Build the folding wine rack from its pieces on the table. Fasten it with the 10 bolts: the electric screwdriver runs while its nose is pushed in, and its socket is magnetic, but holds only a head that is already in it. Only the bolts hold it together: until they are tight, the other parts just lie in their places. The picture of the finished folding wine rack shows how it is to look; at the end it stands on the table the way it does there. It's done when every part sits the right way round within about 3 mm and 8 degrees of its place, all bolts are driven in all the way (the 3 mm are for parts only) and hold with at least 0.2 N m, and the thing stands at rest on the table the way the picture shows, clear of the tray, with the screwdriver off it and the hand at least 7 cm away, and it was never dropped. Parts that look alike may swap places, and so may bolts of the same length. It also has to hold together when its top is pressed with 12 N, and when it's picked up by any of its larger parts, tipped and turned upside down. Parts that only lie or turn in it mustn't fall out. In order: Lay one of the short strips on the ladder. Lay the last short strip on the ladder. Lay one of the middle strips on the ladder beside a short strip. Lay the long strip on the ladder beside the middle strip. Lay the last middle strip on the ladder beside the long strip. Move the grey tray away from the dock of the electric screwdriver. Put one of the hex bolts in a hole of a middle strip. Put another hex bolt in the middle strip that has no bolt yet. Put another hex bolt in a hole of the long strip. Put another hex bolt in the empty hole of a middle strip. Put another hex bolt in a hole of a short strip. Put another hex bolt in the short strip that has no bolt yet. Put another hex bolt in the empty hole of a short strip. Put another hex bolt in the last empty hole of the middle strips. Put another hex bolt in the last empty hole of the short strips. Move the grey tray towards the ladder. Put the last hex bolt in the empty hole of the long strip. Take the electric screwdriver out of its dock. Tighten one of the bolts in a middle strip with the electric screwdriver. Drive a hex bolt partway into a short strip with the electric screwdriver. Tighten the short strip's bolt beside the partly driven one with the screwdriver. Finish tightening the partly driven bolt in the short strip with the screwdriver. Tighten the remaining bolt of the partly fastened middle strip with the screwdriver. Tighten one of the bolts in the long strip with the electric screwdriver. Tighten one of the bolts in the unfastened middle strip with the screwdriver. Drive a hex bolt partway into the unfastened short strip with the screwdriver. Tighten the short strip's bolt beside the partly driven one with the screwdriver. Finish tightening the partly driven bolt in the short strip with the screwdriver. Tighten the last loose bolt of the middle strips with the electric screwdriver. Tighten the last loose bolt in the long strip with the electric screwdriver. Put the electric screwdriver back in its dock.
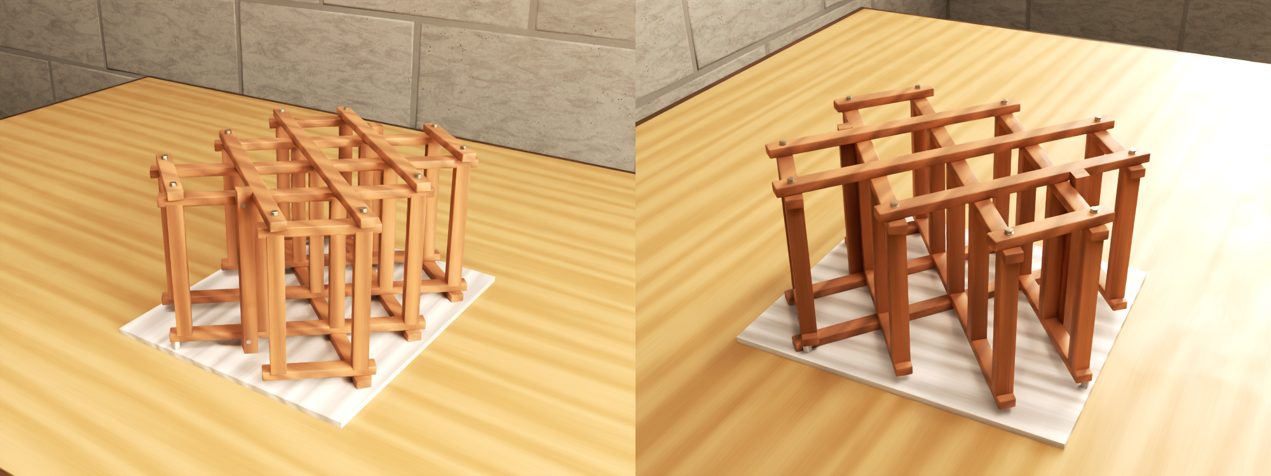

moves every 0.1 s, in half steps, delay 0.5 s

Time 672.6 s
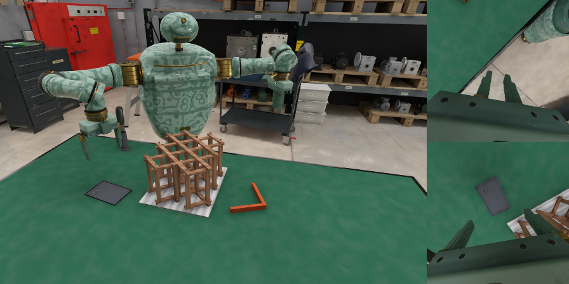C528 R403617439499600499554501584110e346565485 L571593506500600499468501595026e592557572

R500556500
R503540501
R503526501
R501514502
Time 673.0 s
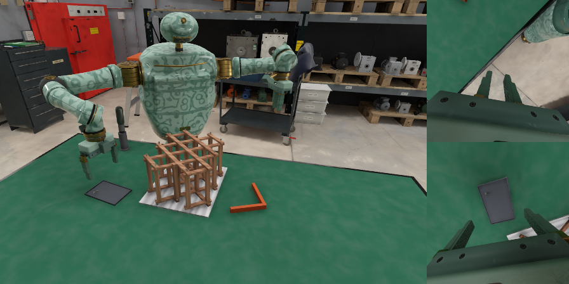C528 R400634438499600500542501591110e346569485 L571593506501600499468501595026e592557572

R501506502
hold
hold
hold
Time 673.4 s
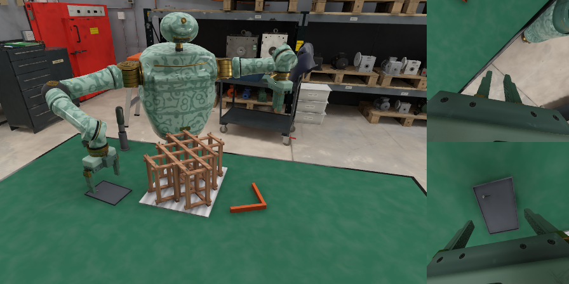C528 R400647438499600499540501592110e347574484 L571593506501600499468501595026e592557572

hold
hold
hold
hold
